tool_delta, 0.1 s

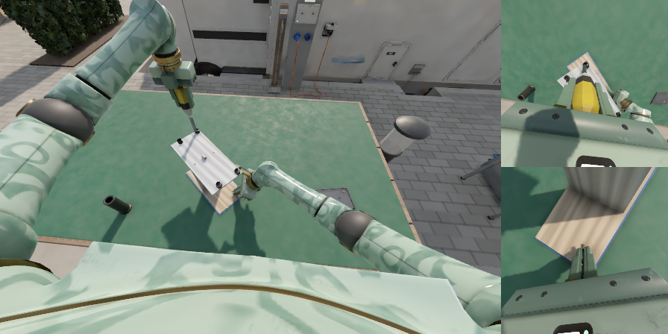R -60 656 302, -57 82 6, 9 -1 100, 2. L -216 346 480, 0 100 1, 100 0 -9, 33. Base. Head 5 57. Camera 677, 0 84 55, 100 0 0

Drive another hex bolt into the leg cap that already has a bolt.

R498500502500499500498 L500499497500499500467 B500500500
